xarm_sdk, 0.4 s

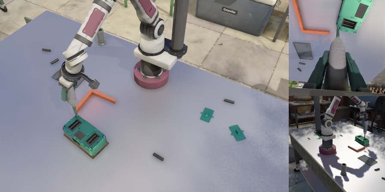R 393 -124 198, 1 -38 -93, 100 5 0, 37. Camera 783 442 936, -54 -34 -77, -52 86 -1
arm.set_servo_cartesian([393.4, -123.7, 198.2, -179.7, 22.2, 92.8])
arm.set_gripper_position(396)

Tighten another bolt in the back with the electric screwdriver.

arm.set_servo_cartesian([417.1, -129.7, 216.9, -179.7, 21.1, 93.1])
arm.set_gripper_position(291)
